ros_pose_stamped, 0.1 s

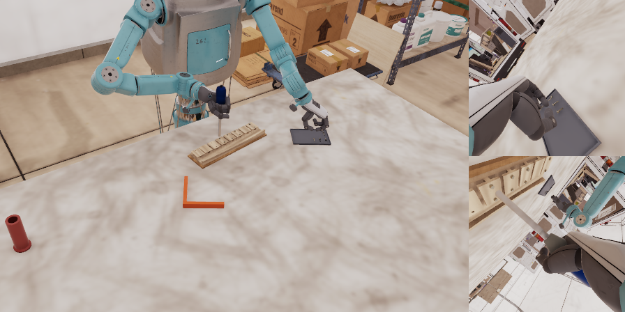R 503 -167 174, 94 -33 -2, 33 94 0, 0, tips 37 63 103, 19 34 73, 6 33 72. L 615 182 43, 0 0 -100, -60 -80 0, 0, tips 18 -36 106, 18 -58 108, 6 -44 74. Base. Camera 1548 -922 1060, -61 47 -64, 57 82 6
right_pose: {position: {x: 0.5035, y: -0.1665, z: 0.1741}, orientation: {x: 0.123, y: 0.704, z: -0.117, w: 0.689}}
right_gripper: {position: 0.0000}
right_thumb: {thumb_x: 0.0367, thumb_y: 0.0630, thumb_z: 0.1029}
right_index: {index_x: 0.0195, index_y: 0.0341, index_z: 0.0728}
right_middle: {middle_x: 0.0058, middle_y: 0.0330, middle_z: 0.0721}
left_pose: {position: {x: 0.6155, y: 0.1821, z: 0.0427}, orientation: {x: 0.948, y: -0.318, z: -0.001, w: 0.000}}
left_gripper: {position: 0.0004}
left_thumb: {thumb_x: 0.0179, thumb_y: -0.0356, thumb_z: 0.1060}
left_index: {index_x: 0.0183, index_y: -0.0583, index_z: 0.1080}
left_middle: {middle_x: 0.0065, middle_y: -0.0437, middle_z: 0.0743}
base: {forward: 0.0000, left: 0.0000, turn_left: 0.000}

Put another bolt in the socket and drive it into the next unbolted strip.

right_pose: {position: {x: 0.5033, y: -0.1665, z: 0.1746}, orientation: {x: 0.123, y: 0.706, z: -0.117, w: 0.687}}
right_thumb: {thumb_x: 0.0345, thumb_y: 0.0656, thumb_z: 0.1020}
right_index: {index_x: 0.0221, index_y: 0.0462, index_z: 0.0554}
right_middle: {middle_x: 0.0061, middle_y: 0.0440, middle_z: 0.0571}
left_pose: {position: {x: 0.6154, y: 0.1821, z: 0.0423}, orientation: {x: 0.948, y: -0.318, z: -0.001, w: 0.000}}
left_gripper: {position: 0.0000}
left_index: {index_x: 0.0183, index_y: -0.0582, index_z: 0.1080}
left_middle: {middle_x: 0.0064, middle_y: -0.0439, middle_z: 0.0744}
